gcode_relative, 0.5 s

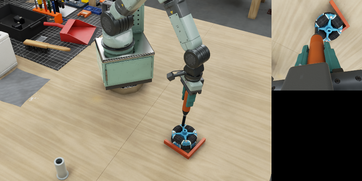R 418 165 206, -1 -4 -100, 100 1 -1, 33. Camera 1254 -290 1082, -72 20 -66, 27 96 0

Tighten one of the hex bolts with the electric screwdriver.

G91 G1 X0.3 Y2.3 Z4.1 A0.7 B0.0 C0.8 S23.4
